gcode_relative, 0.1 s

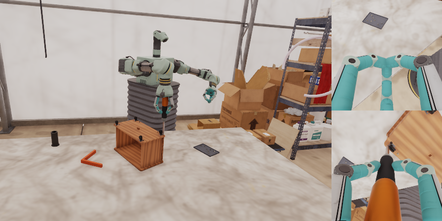R 538 -487 315, 3 3 -100, -100 -4 -3, 22, tips 0 -21 143, 16 9 144, -16 9 144. L 463 150 240, 27 -76 -59, -77 -54 34, 0, tips 0 4 133, 4 -4 133, -5 -3 133. Base. Camera 1273 -1397 705, -59 74 -31, 77 64 6

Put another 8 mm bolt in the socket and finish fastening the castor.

T1 G91 G1 X-0.3 Y0.2 Z0.3 A0.0 B0.0 C0.0 S7.6
T2 G91 G1 X0.0 Y0.0 Z0.0 A0.0 B0.0 C0.0 S18.0
